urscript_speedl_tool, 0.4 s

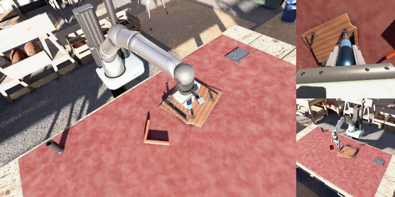R 99 633 465, 14 98 15, -80 20 -56, 32. Base. Camera 808, -11 77 62, 99 15 0

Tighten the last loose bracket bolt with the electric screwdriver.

speedl(in_tool([-0.016, -0.061, 0.005, -0.38, 0.10, -0.01]), a=5)
rq_move(252)
set_base([0.000, 0.000, 0.000])
